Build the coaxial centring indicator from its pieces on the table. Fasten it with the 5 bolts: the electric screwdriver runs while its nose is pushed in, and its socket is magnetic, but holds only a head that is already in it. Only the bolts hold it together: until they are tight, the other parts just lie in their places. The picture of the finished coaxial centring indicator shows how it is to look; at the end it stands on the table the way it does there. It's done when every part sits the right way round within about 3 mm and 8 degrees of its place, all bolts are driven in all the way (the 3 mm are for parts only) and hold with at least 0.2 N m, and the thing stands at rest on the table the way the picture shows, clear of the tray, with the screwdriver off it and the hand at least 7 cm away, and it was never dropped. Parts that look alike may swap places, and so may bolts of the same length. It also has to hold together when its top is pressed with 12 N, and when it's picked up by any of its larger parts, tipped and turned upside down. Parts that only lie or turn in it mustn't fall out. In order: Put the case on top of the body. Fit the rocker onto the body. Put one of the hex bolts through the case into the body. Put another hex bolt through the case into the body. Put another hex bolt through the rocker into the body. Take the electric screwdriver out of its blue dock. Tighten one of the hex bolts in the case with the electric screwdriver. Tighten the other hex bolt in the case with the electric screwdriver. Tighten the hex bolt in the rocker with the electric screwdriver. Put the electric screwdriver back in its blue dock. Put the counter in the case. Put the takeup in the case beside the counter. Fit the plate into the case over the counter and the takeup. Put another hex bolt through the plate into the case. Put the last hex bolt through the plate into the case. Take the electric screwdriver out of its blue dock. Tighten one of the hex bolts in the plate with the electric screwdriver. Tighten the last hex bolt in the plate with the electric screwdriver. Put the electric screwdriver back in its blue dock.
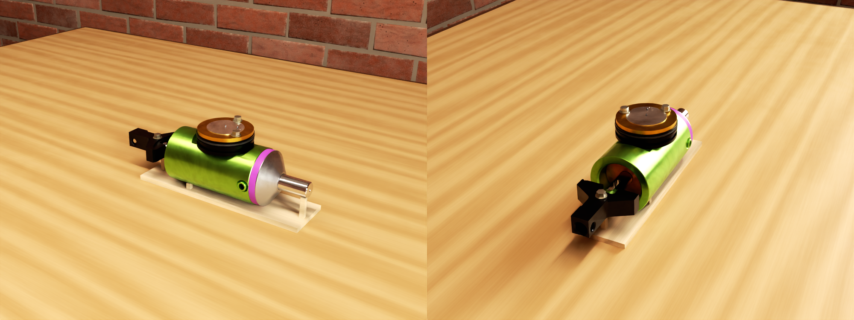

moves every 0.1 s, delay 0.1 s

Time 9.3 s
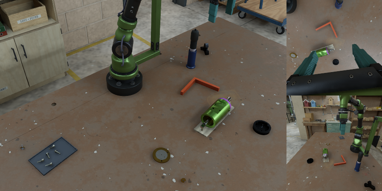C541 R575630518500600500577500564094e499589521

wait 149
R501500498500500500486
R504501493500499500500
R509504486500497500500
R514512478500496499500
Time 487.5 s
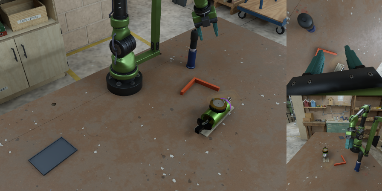C541 R570661541527596511596472506056e481586525

R480503541489478517500
R483507533492481514500
R488510522495488509500
R494510511498494505500
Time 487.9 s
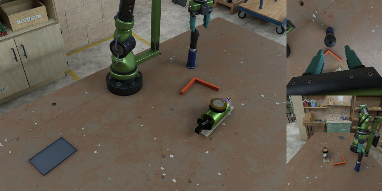C541 R562663557503600501593497536056e496588520

R497508504
R499505501
hold
R500501499
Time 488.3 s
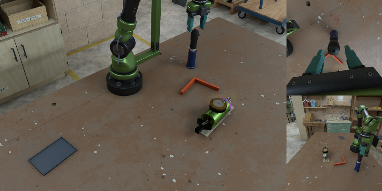C541 R561666559500600500592500539056e498588519

R500501499
hold
hold
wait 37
R500502500
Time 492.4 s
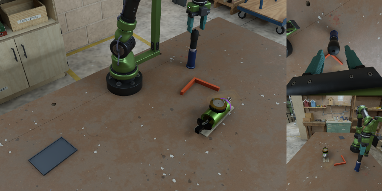C541 R561666559500600500592500539056e497588519

R499508500
R499514500e507502495
R499517500
R500516500
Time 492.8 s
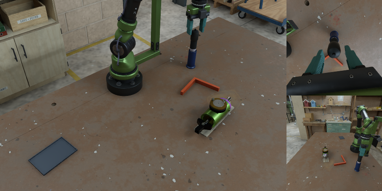C541 R561671559500600500592500539056e500589518

R500515501
R500515500
R500515500
R499515500
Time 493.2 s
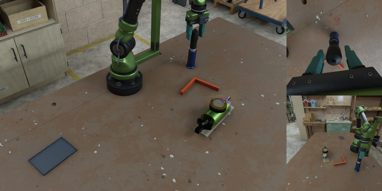C541 R561678559500600500592500539056e503590517

R500515501
R500514500
R500512500
R500509500
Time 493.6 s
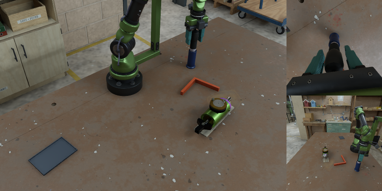C541 R561684559500600500592500539056e506591517

R500506500
hold
R500501500
R500500500500500500460
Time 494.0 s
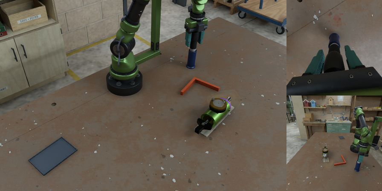C541 R561685559500600500592500539056e507591516

R500500500500500500460
R500500500500500500460
R500500500500500500460
R500500500500500500490
R500500500500500500490
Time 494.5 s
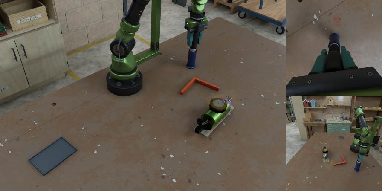C541 R561685559500600500592500539037e507591516

R500500500500500500490
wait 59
R500497500
R500490500
R501480500
R501468500
R501460499
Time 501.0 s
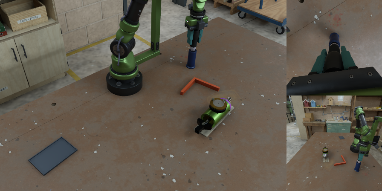C541 R561680559500600500592500539037e503590517

R502455499
R503454497500501500500
R506457488500504500500
R509463477500507500500
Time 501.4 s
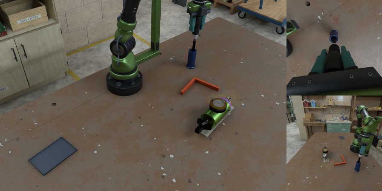C541 R562661558500600500593500538037e495588519

R515472466500511500500
R519481457500514500500
R519487451500515501500
R515489450499515500500
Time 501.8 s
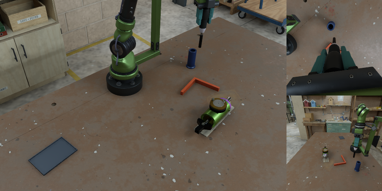C541 R568650543500600501598500522037e495588517

R512491448499516500500
R509494446499516500500
R506497446500515500500
R503497446500515500500
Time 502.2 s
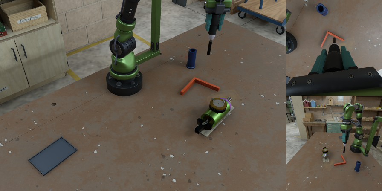C541 R573647520499600500600501499037e496588513

R500498446500515500500
R498499446499516500500
R497502447499516500500
R497505447500516500500e503504482
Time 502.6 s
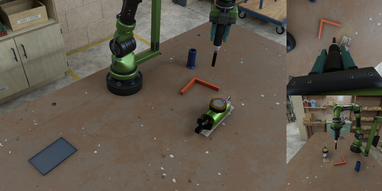C541 R573647497499600500597500476037e496589509

R495508446500516500500
R493512449500516500500
R494518458499513500500
R495522469499510500500
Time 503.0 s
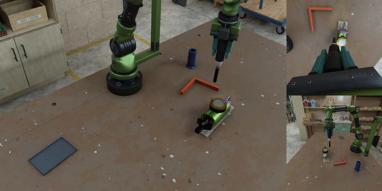C541 R570651475500600500589501454037e498591501

R498519484500505500500
R500513494500502500500
R500508500
R500504501
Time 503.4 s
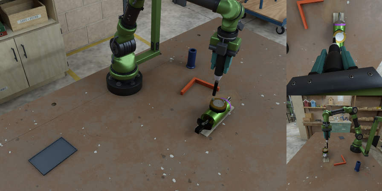C541 R569659469499600500585501448037e499592499

R500501501
hold
R500500500
hold
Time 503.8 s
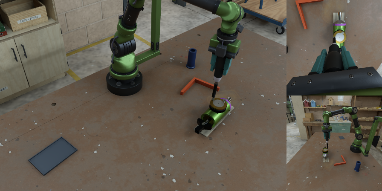C541 R569660469499600500585501448037e499592499

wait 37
R500501500
R500503500
R500503500
R500502500
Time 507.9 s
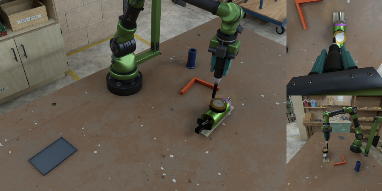C541 R569661469499600500585501448037e499592499

R500502500
R500502500
R500502500
R500502500
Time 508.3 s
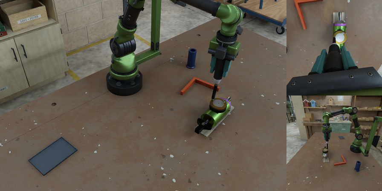C541 R569662469499600500585500448037e499592499

R500503500
R500504500
R500505500
R501505500
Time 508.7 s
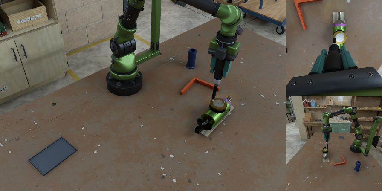C541 R570662469499600500585500448037e499592499

R500505500
hold
hold
hold
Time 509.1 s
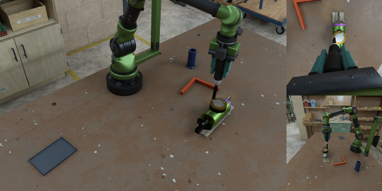C541 R570663469499600500585501448037e499592498

hold
R498503500
R499500502
R500497501
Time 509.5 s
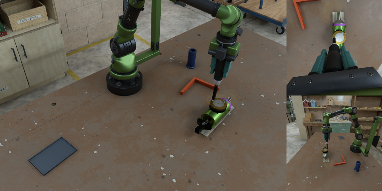C541 R570663469499600500585501448037e499592499

R500496499
R500495499
R500495500
R500496500
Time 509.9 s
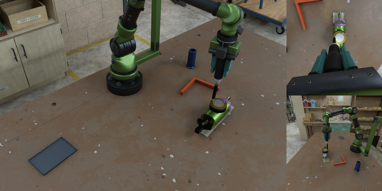C541 R570661469499600500585501448037e499592499

hold
hold
hold
hold
